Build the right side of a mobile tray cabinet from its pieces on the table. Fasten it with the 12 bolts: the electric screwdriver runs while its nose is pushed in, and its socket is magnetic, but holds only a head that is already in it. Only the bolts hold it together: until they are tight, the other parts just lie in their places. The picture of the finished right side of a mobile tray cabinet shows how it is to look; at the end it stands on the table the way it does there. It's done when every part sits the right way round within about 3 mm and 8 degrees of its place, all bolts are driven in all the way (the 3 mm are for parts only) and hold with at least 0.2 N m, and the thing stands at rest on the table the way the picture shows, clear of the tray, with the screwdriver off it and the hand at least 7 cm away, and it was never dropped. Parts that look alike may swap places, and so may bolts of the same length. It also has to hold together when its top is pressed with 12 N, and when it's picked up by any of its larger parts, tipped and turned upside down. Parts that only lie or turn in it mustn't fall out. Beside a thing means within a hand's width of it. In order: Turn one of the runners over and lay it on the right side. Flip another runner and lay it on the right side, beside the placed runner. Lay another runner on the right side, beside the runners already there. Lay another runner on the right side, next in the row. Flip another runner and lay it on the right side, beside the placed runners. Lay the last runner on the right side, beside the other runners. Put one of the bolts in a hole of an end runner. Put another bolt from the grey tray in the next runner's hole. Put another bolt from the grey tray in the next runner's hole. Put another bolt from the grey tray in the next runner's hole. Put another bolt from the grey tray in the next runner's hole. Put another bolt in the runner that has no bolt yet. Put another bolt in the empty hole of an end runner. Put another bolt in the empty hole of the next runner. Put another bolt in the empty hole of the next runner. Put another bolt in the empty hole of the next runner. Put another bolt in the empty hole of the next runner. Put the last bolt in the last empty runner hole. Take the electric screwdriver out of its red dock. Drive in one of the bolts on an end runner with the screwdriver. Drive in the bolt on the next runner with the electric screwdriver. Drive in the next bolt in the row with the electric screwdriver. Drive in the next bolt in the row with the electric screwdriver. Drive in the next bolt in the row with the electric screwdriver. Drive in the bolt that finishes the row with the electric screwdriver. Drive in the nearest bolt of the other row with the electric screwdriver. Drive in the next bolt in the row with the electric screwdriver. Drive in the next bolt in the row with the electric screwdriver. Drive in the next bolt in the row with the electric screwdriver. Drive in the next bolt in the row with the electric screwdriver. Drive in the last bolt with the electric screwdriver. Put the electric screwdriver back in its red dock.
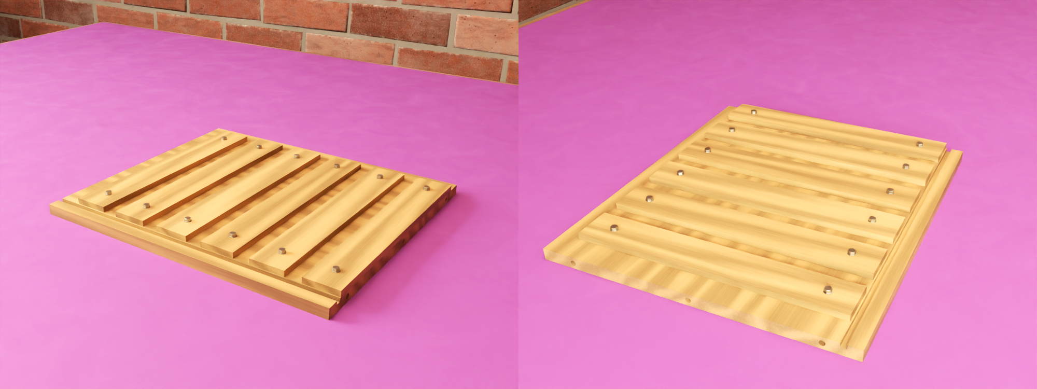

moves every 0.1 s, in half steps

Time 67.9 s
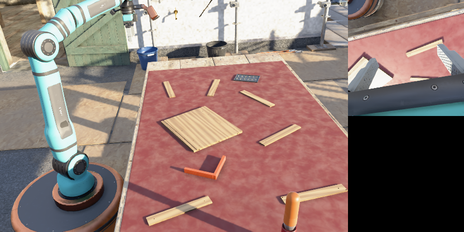C529 R431618682501600499500501600110

R497498499
hold
hold
hold
R498496496
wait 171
R501502497500496500500
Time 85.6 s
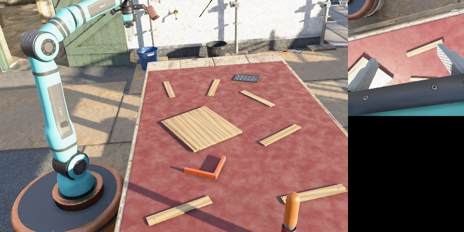C529 R431618682501600499500501600110

R505508497500492500497
R514522497500480500507
R525536497500470500497
R534546497500458500500
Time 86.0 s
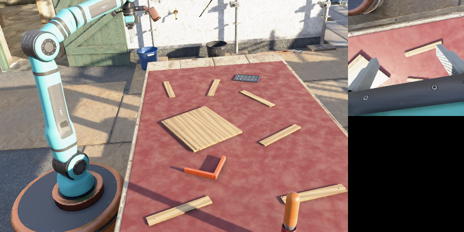C529 R433621682501600499492501600104

R538554495502452499497
R542556495502450499500
R544558494502448499497
R545558496502448499500
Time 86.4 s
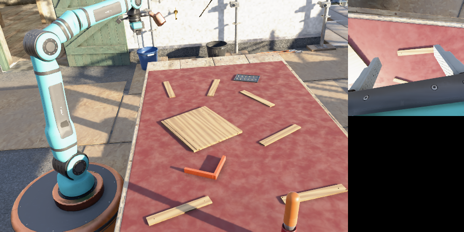C529 R440630682501600499466501594098

R546560498500448500500
R543560497500448500500
R543558497499448498495
R542556495501448497500
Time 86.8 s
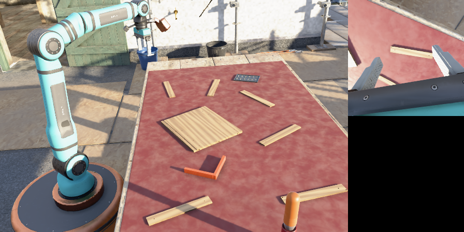C529 R447640682500600499441501581093

R544554494502448499497
R544556494502448499500
R547558495500448500500
R547558495500448500500
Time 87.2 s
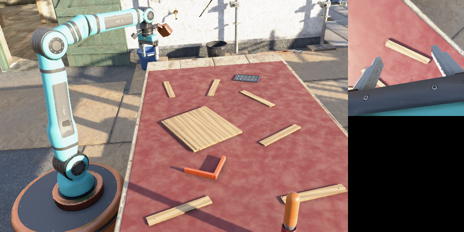C529 R453647682501600499423501563090

R546560493500448500495
R544560494500448500500
R544562494502448499497
R544562494502450499500
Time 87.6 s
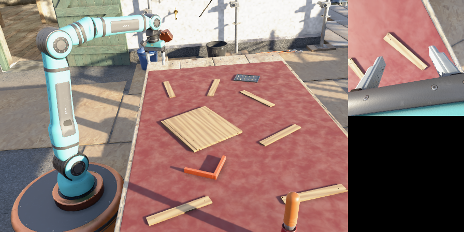C529 R462658681501600499407501536082

R544562494502448499497
R543560492500448500500
R544558494500448500500
R542558495500450500500
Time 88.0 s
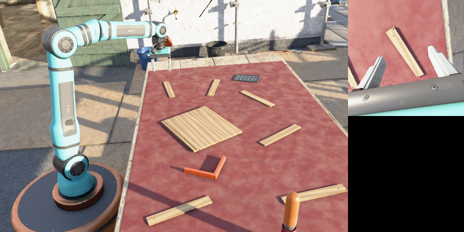C529 R469668680500600499400500508079

R541554498500452500497
R535548498500458500507
R529536499500468500500
R517520498502480499500
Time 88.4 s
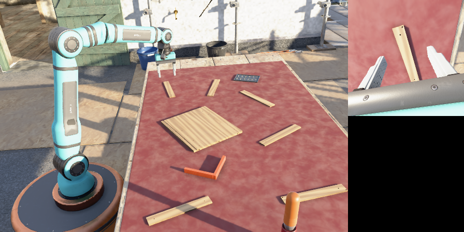C529 R475677680500600499401500484076

R509510500
R503504501501494497500
R500500500499498498500
hold
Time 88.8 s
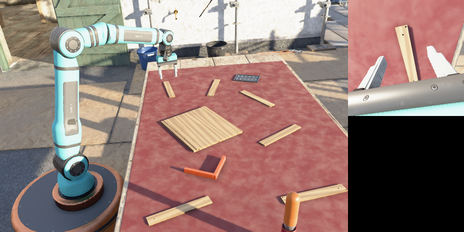C529 R476678681501600499402501479076

hold
hold
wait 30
R498498501500500500503
R498504514
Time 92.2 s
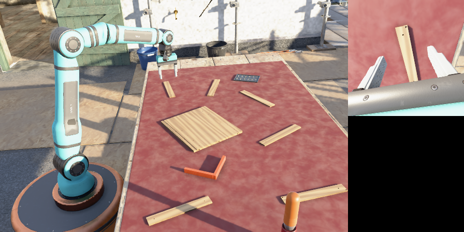C529 R476678681501600499402501479079

R496512533500500500488
R492528569
R486542598500502500493
R482552622
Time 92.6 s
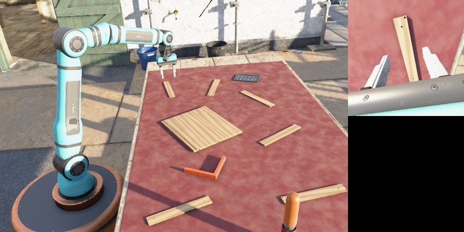C529 R475682689501600499402501480060

R479558633502502499493
R476562637
R473564636503502501494
R473568631
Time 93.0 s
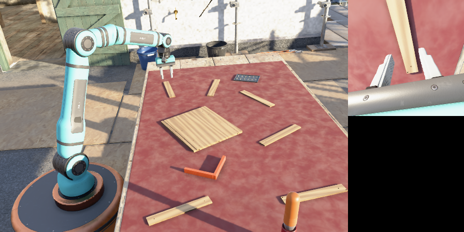C529 R472692710501600499402501481047

R476568623501502502497
R479566602
R485558579
R492544546502500499500
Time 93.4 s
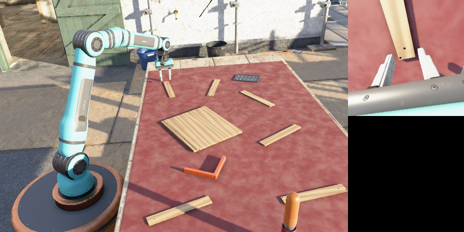C529 R468703727500600499402500481044

R498528523
R499516507
hold
R499506498
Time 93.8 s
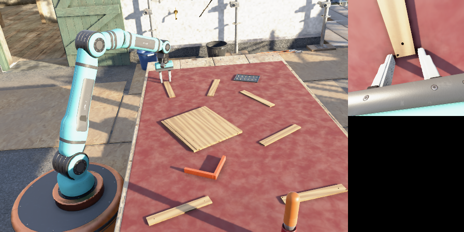C529 R468707730501600499402500481044

hold
hold
hold
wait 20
R497496495
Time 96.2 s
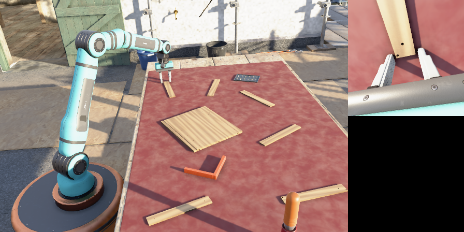C529 R468707730500600500402500481044

R499494494499500498497
R498494492499500498496
hold
R496496497500500500497
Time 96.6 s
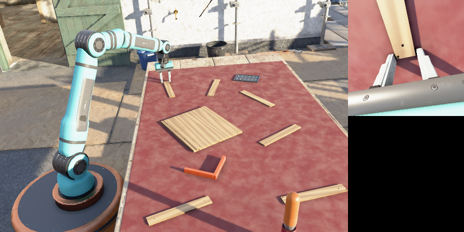C529 R468707730501600499402501482037

R497496499
R497496499500500500497
hold
R499496498500500500497
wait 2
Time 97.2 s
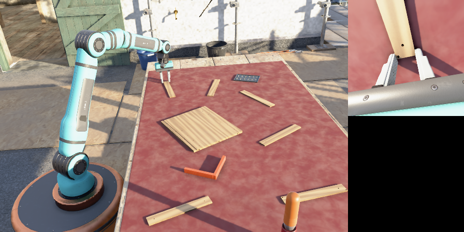C529 R468707730500600499402500481034

R499496498500500500496
R499496498502500499509
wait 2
R497498499
hold
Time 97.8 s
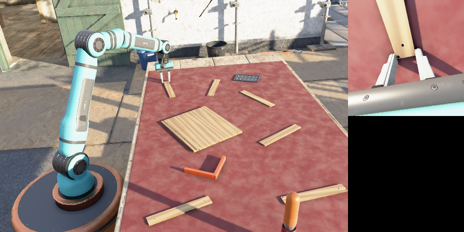C529 R468707730501600500402501481034

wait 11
R499492498
R497476504
R496452511
R495418521
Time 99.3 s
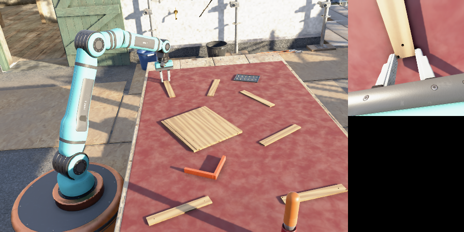C529 R468704730501600500402501482034

R492390529
R494372532
R494364532503500501500
R495366527510500502500
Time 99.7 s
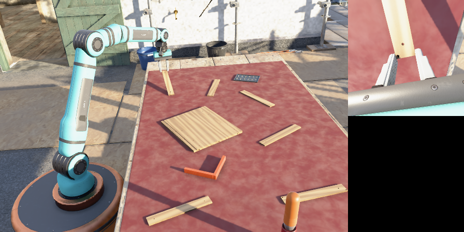C529 R467687735501600500402501482034

R496370524517500503500
R495372522527500505500
R495374522534500506500
R494380519541500507500
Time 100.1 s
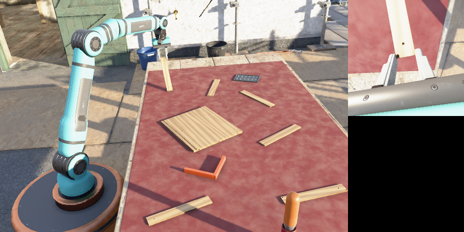C529 R467667739499599511402501482034

R494390514548500507500
R494412510551500508500
R498436505554500509500
R499460503551500508500
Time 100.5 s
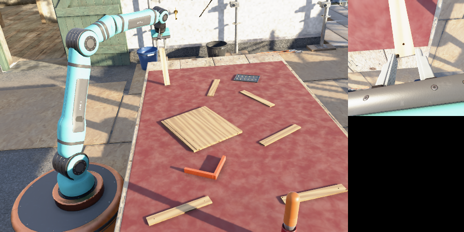C529 R466653741494593536402501482034

R499474498551500508500
R499478494551500508500
R500482487551500508500
R504484471551500508500
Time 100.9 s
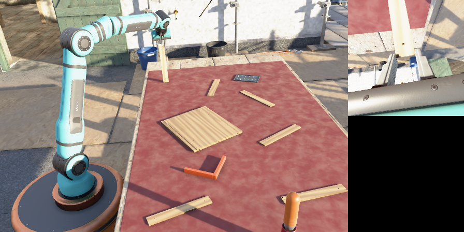C529 R466650741489579560402501481034

R506490453548502507500
R510496426541502507500
R514504406529502506500
R517514389510500502500
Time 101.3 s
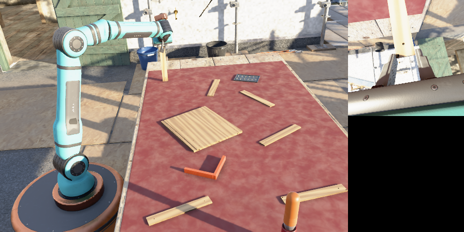C529 R468649732487563577402501482034

R519524381491500500500
R520536378471500496500
R520544378459500493500
R519556379451500491500
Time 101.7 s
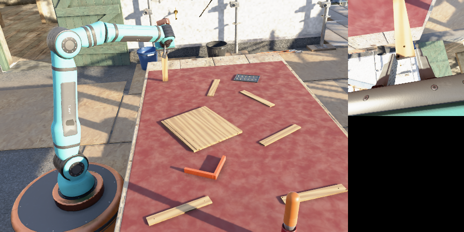C529 R471654714487569572402500482034

R516566378448500490500
R514576384446500491500
R515582390446500491500
R514590397446500491500
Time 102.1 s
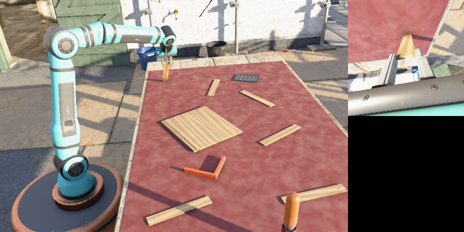C529 R474663698491584554402501482034

R515596403446500491500
R513600413446500491500
R514602424446500491500
R512608438446500491500
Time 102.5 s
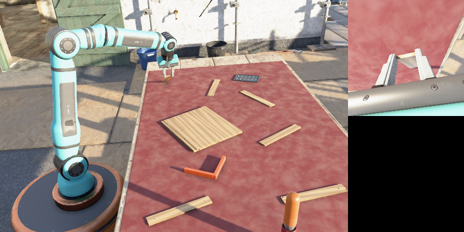C529 R476680683495596526402500482034

R511610450449500492500
R508606462458500492500
R506596472470500493500
R504578480482500495500
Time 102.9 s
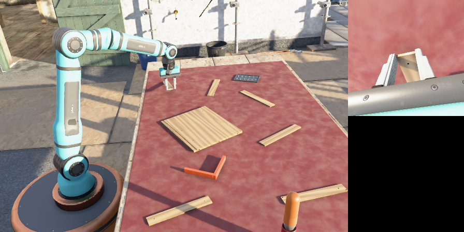C529 R478697676500600503402500482034

R500560487
R497542490
R499528494
hold
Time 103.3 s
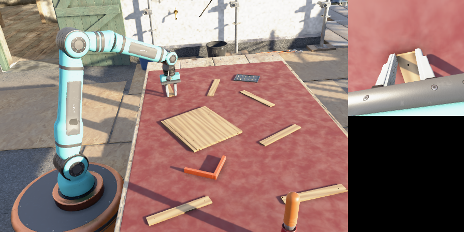C529 R478705675501600499402500482034

R498506496500500500514
R499500498500500500510
hold
hold
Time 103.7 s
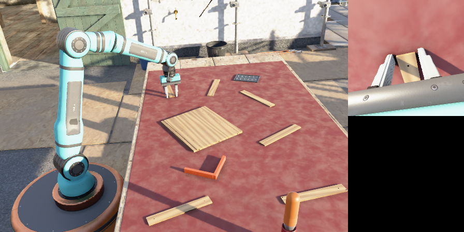C529 R478707674500600499402500482044

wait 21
R498496501
R496496515
R493494535
R489496563
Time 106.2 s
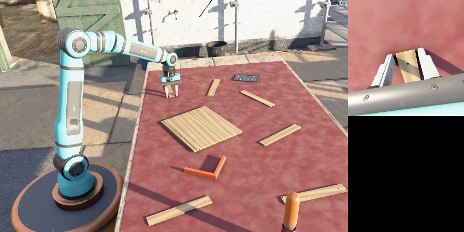C529 R478706676500600499402500482044

R485496583
R484498581
R486498567
R491496540
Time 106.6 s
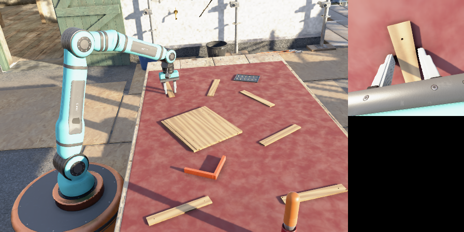C529 R476706688501600499402500482044

hold
hold
R498498501500500500503
hold
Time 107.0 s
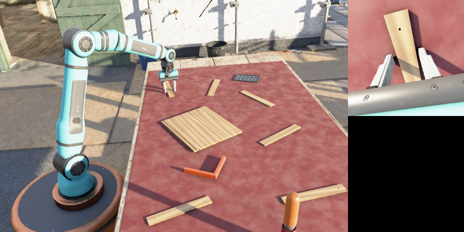C529 R476706691500600499402500482047

R497498499500500500496
hold
hold
R499496498
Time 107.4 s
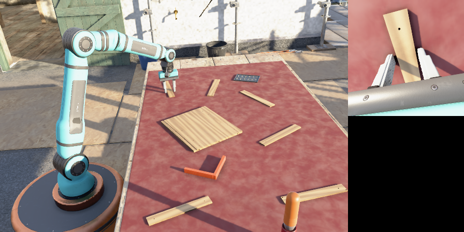C529 R476706691500600499402500482043

R499496498500500500491
hold
R499498498500500500490
hold
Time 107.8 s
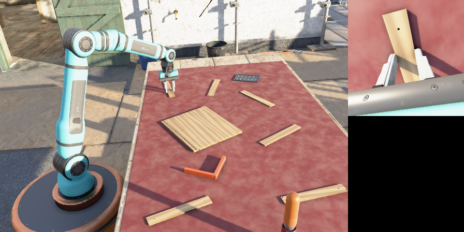C529 R476706691500600499402500482033

R499498498502500499490
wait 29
R499494498
R498486496
R498472487500504500500
R500452469500510500500
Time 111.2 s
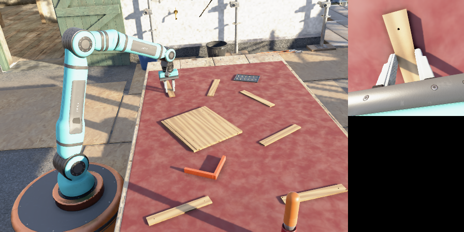C529 R476705691501600499402500482033

R504438445500518500500
R509436418500524500500
R510442395500530500500
R511452381499536498500
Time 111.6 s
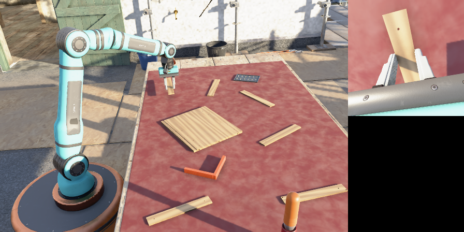C529 R477696680500600500400500493033

R510456370499540498500
R512458365499542498500
R513460360498544501500
R515462359498542501500
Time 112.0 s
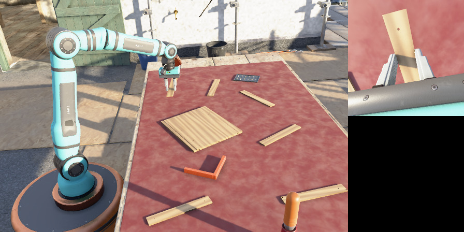C529 R479690660501600500401501515033

R515464359498542501500
R513464360499542498500
R512462361499542498500
R512462361499542498500
